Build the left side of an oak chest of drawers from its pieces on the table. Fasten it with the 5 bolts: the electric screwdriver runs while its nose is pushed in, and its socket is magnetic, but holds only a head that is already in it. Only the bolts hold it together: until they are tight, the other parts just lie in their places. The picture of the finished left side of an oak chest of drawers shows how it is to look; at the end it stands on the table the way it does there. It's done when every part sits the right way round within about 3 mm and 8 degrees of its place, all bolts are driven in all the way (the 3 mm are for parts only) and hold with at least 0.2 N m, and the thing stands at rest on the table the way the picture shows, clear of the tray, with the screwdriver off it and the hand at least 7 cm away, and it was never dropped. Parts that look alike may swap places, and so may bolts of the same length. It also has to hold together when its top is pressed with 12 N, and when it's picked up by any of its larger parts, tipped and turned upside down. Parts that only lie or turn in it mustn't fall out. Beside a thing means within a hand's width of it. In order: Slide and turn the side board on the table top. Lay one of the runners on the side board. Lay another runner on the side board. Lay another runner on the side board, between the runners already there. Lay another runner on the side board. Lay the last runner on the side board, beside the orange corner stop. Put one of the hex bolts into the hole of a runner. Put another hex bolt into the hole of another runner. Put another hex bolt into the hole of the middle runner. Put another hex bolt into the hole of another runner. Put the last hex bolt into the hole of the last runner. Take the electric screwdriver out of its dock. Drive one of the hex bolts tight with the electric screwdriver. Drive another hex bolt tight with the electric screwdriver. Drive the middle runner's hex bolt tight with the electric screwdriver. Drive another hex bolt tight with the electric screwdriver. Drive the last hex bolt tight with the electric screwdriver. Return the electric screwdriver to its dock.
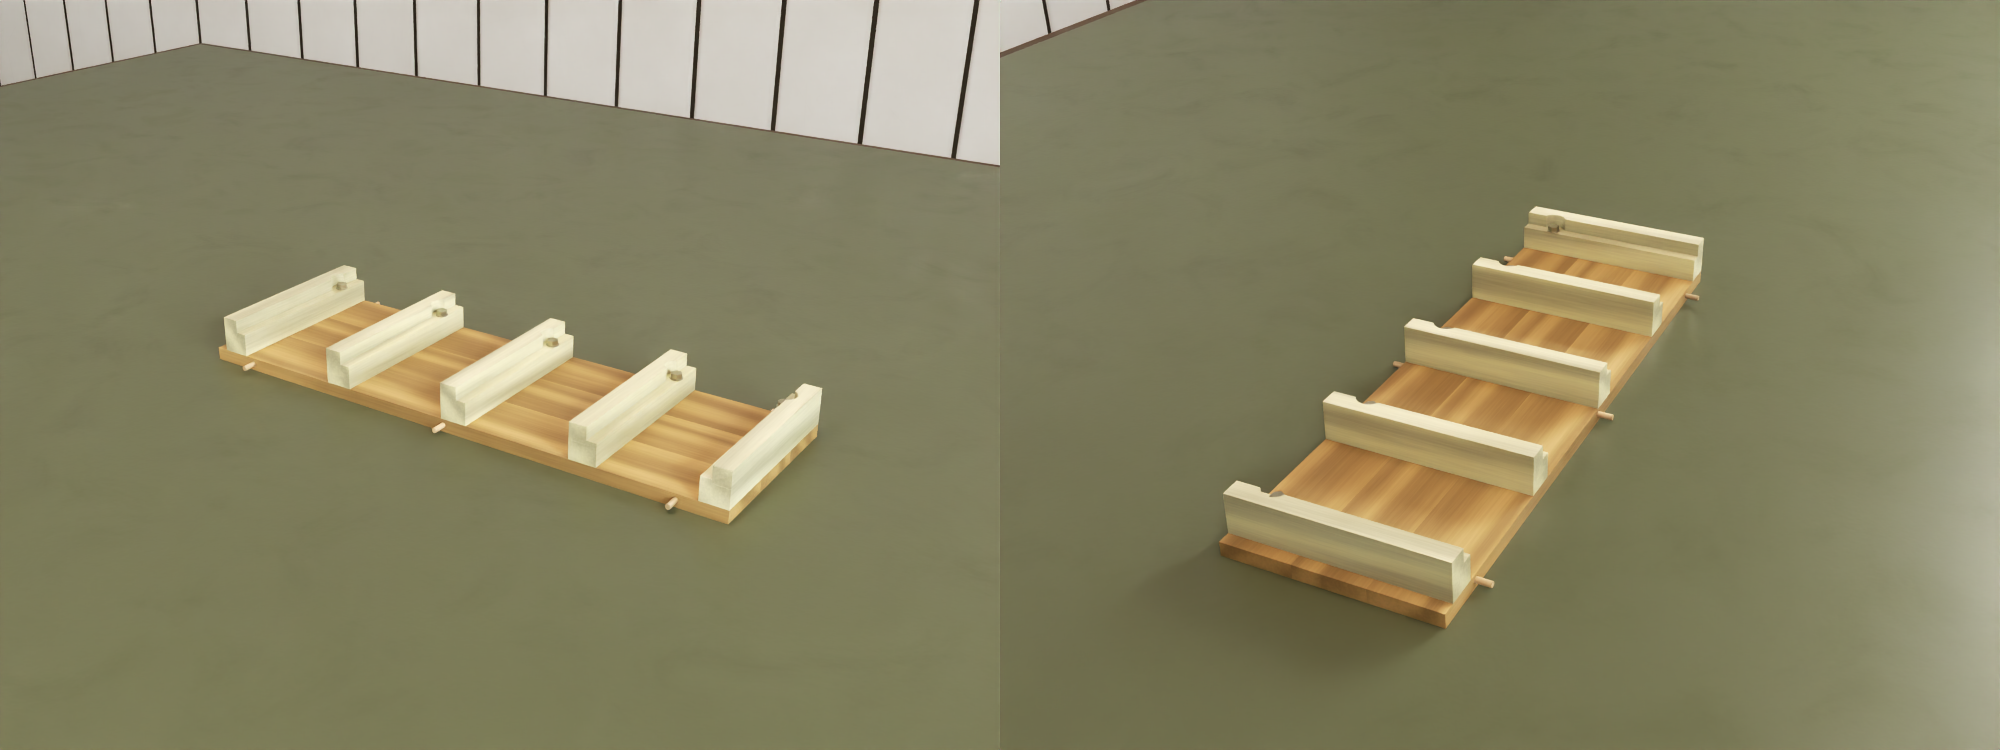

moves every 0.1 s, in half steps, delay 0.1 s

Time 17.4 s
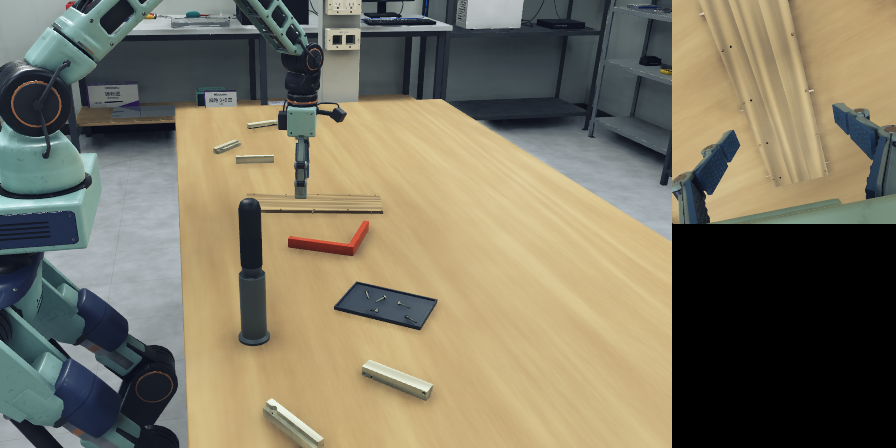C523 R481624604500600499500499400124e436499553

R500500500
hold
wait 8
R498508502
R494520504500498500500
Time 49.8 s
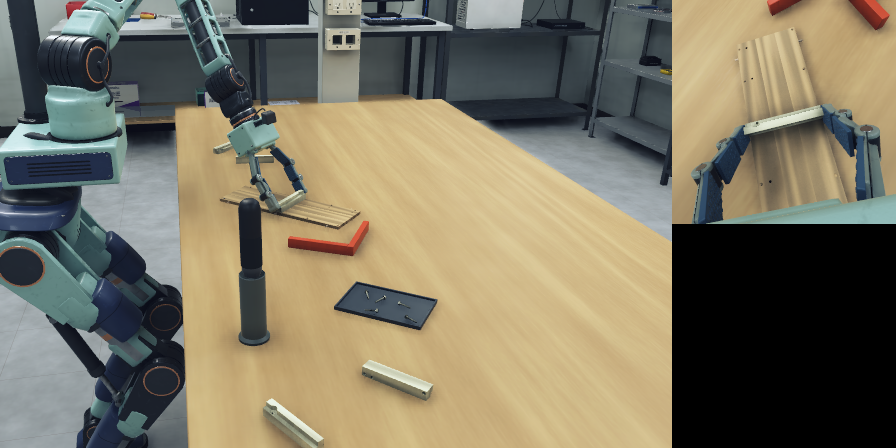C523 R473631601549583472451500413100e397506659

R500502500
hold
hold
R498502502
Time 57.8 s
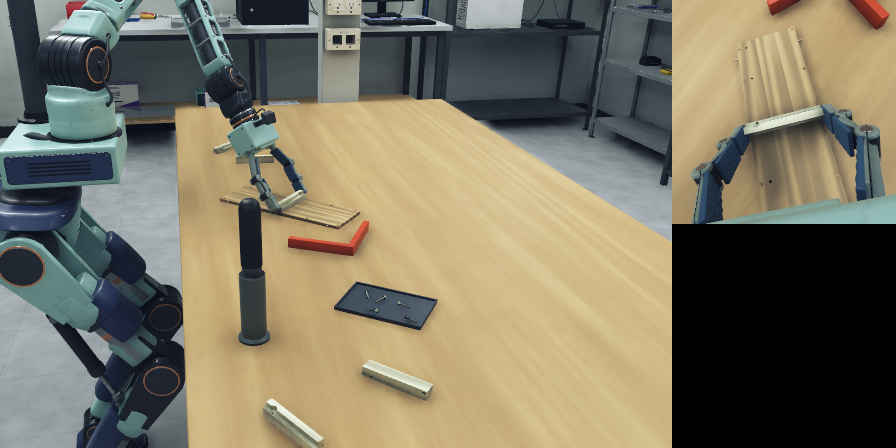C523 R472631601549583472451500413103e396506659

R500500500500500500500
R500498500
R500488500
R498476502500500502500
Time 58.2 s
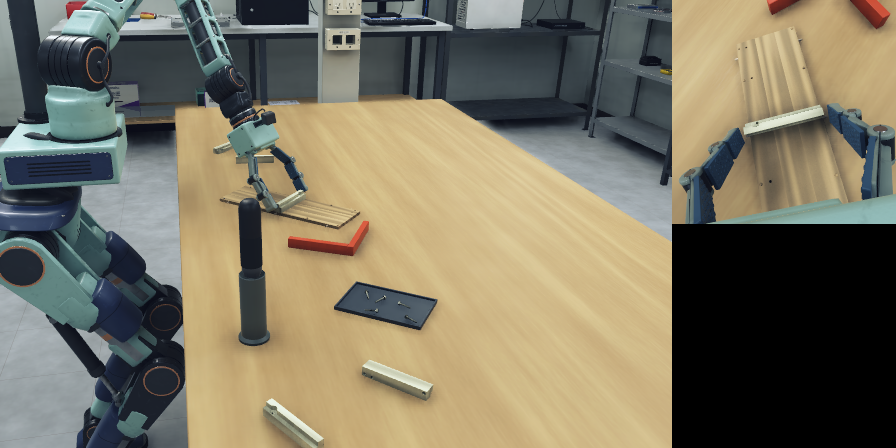C523 R472631601549583472451500413114e397506659

R491458515504500506500
R484444531507500513500
R476454550511500519500
R471474566512500525500e525416347
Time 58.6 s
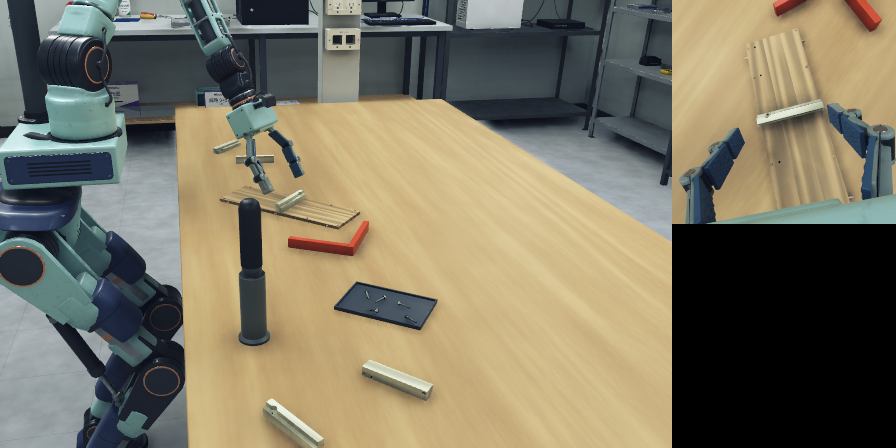C523 R470621606544587476451500413114e395489645

R466484582516500531500e530446370
R459492591519500536500
R455498599521500538500
R456502601523500540500
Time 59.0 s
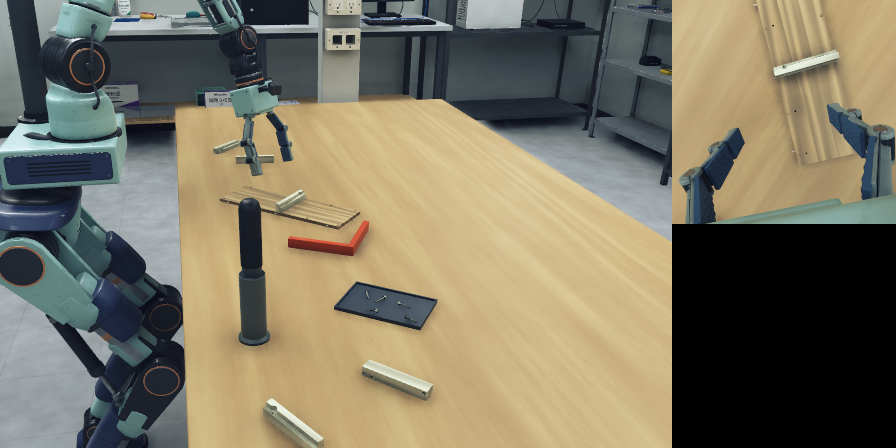C523 R462618624523596486451499413114e400477618

R456504601523500540500
R454502605523500540500
R452502605523500540500
R450504601523500540500
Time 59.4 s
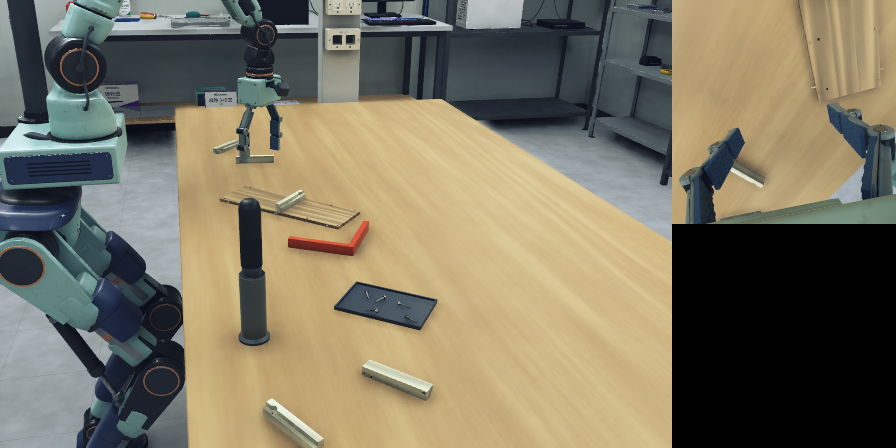C523 R452618646495600501451498413114e409479613

R452504601523502540500
R454500601523502540500
R456500601523500540500
R456500601523500538500
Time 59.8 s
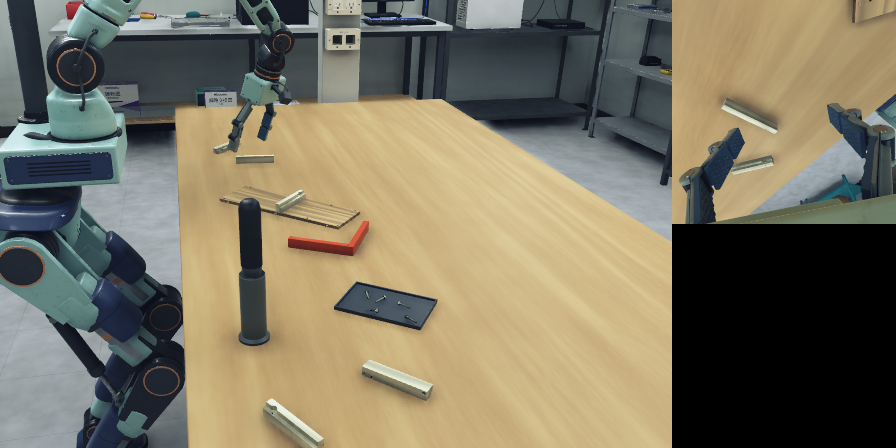C523 R442617668467593516451497413114e420487614

R457500599523502538500
R455500599523502540500
R453502599523502540500
R455502597523502538500
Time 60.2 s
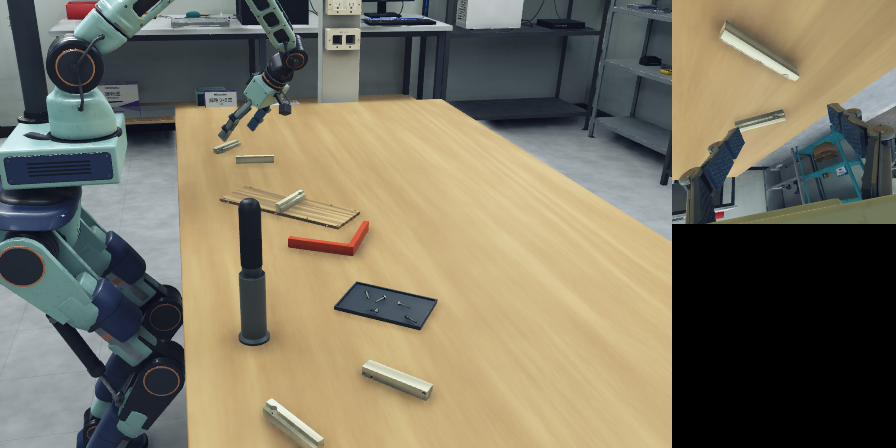C523 R432617689442576529452497412114e433500618

R462508585520502534500
R471528568516502525500
R479540545511502517500
R489538519
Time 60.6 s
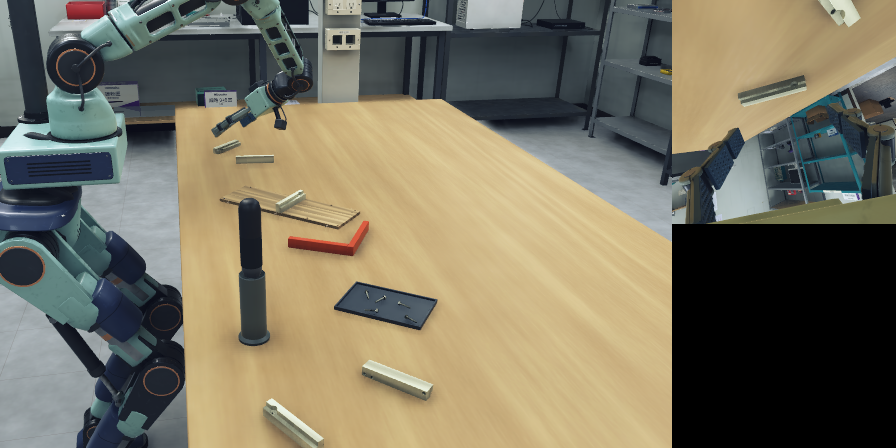C523 R425620705428558537453497412114e442517623

R496530506
R498514500502502500500
R500504500
hold
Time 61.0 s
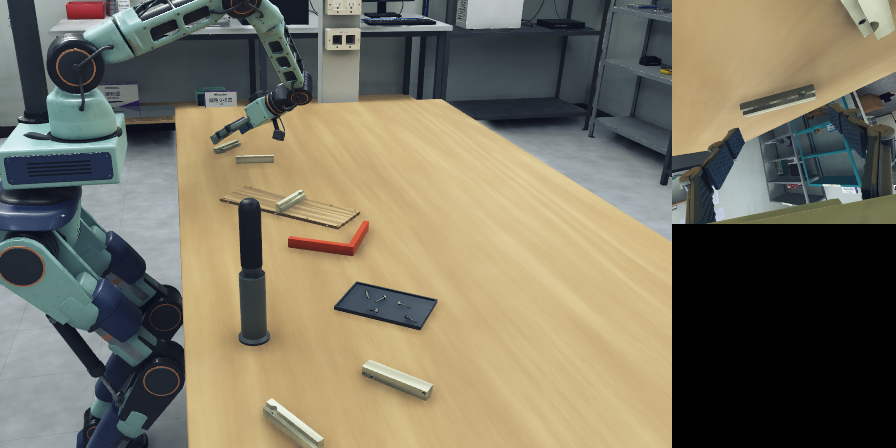C523 R424625706427556539452498412114e445524625

hold
hold
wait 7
R500504500
R498512502
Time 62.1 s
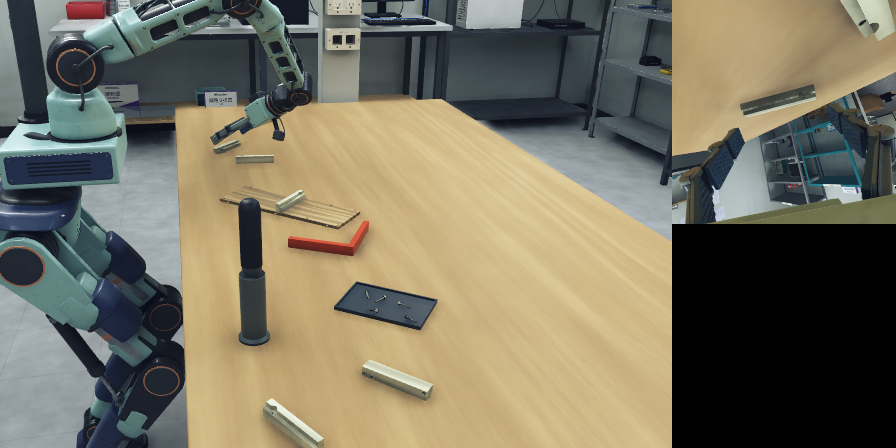C523 R424625706427556539452498412114e445524625

R498522502
R500528502
R500526502
R498518502
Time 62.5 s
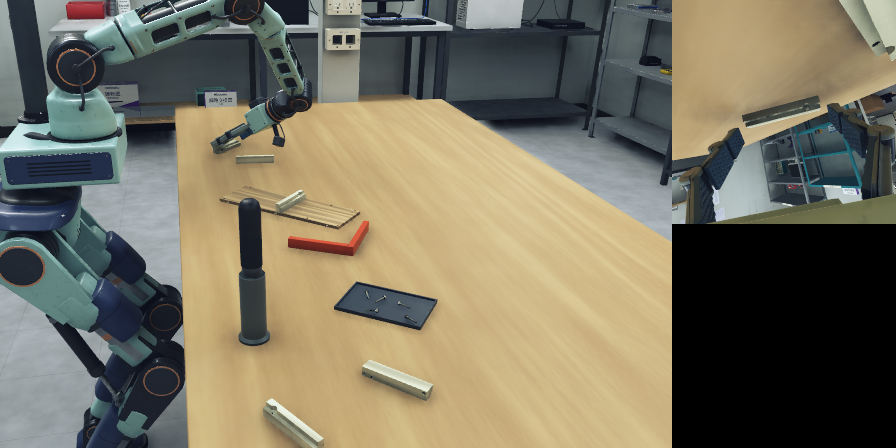C523 R424630707427556539452498412114e446527626

R498510500
hold
hold
R500500500500502500478
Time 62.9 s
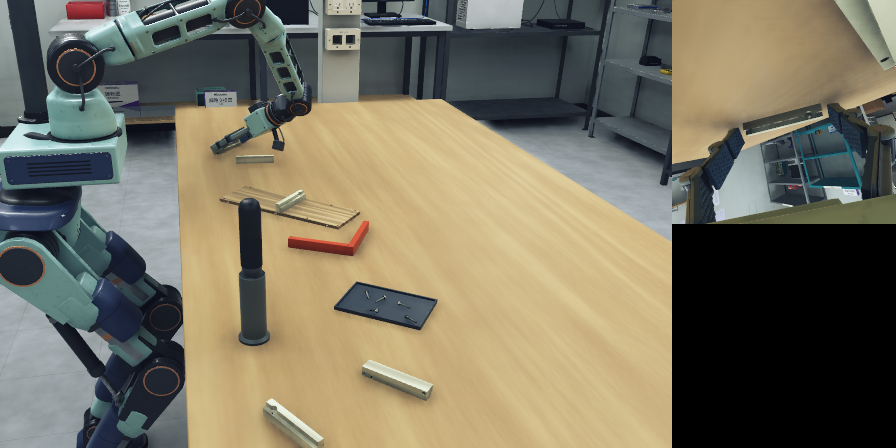C523 R424632707427556539452498412114e446529626

hold
R500500500500500500500
hold
hold
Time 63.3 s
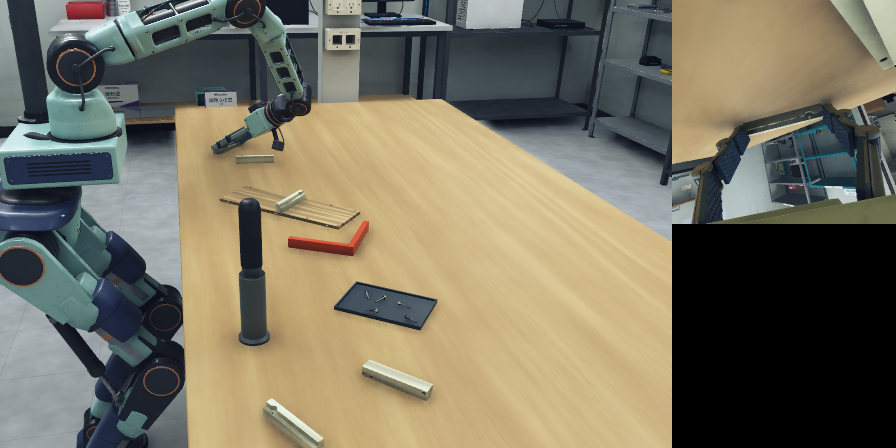C523 R424632707427556539451498413100e447529626

hold
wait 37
R500494500
R500484500
R500470496498496498500
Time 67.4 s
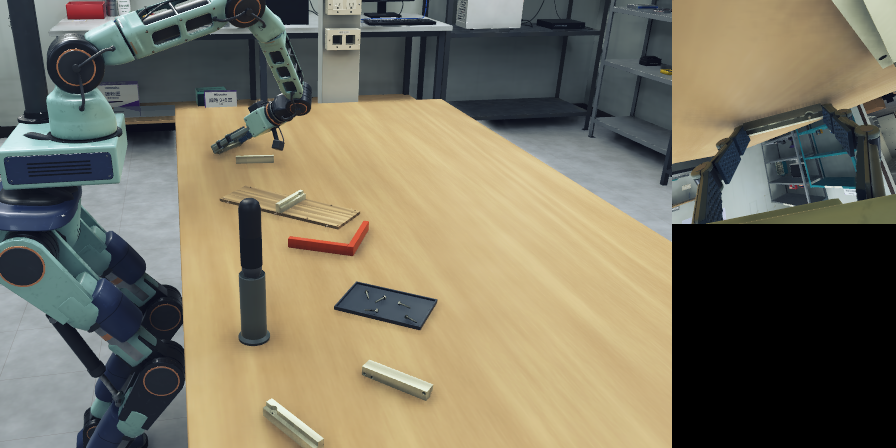C523 R424631707427556539451498413100e446528626

R503454486496488494500
R504448472495476490500
R507458460493464485500
R510472451494454479500e474474520
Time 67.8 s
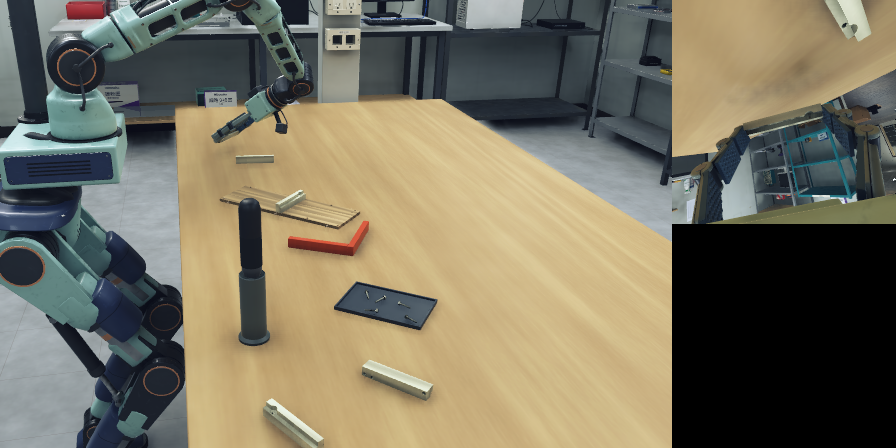C523 R424621703427562529462498407100e443520626

R512488443494444473500
R515496437496438470500
R515500437498436468500
R515500435500434468500
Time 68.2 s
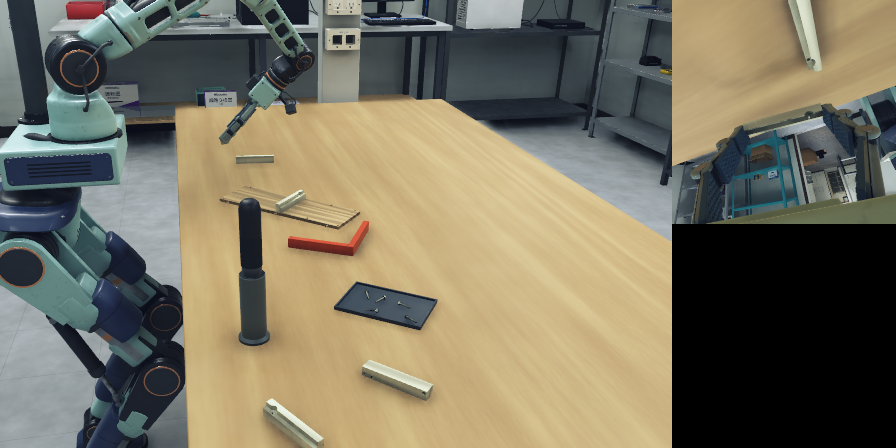C523 R427619690436576498503500400100e436514631

R517500435506434468500
R519498433510434469500
R519498435514436471500
R517500437516436473500
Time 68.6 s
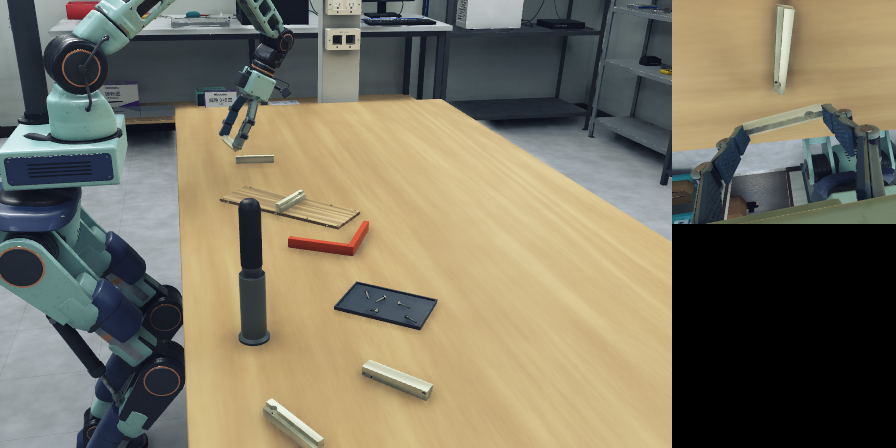C523 R431619675462590478550499413100e427502631

R517500437520438477500
R515500439524438480500
R515500439525436482500
R515500439527438484500
